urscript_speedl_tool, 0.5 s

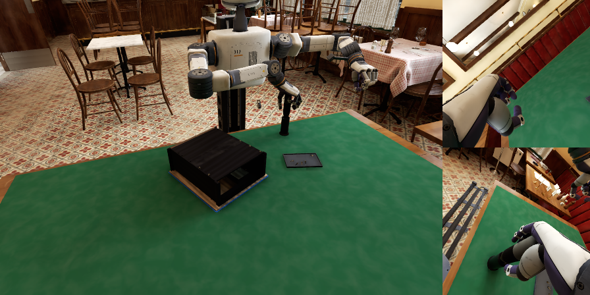R 298 532 1142, -1 100 6, 100 0 4, 49, tips 15 12 124, 24 76 126, 7 76 125, -10 42 59, -22 41 53. L 560 419 1012, 2 87 -50, -3 50 86, 6, tips 18 -32 106, 18 -62 108, 7 -44 74, -10 -40 66, -21 -40 59. Base. Camera 1441, -2 55 83, 100 4 0

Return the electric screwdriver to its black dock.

speedl(in_tool([-0.001, -0.002, -0.021, 0.00, 0.00, 0.00]), a=5) # right
rq_move(128) # right
set_thumb([-0.001, 0.005, 0.000]) # right
set_index([-0.001, -0.002, 0.000]) # right
set_middle([0.000, -0.002, 0.000]) # right
set_ring([0.000, -0.001, 0.005]) # right
set_little([-0.001, -0.001, 0.003]) # right
speedl(in_tool([0.000, 0.000, 0.000, 0.00, 0.00, 0.00]), a=5) # left
rq_move(240) # left
set_thumb([0.000, 0.000, 0.000]) # left
set_index([0.000, 0.000, 0.000]) # left
set_middle([0.000, 0.000, 0.000]) # left
set_ring([0.000, 0.000, 0.000]) # left
set_little([0.000, 0.000, 0.000]) # left
set_base([0.000, 0.000, 0.000])
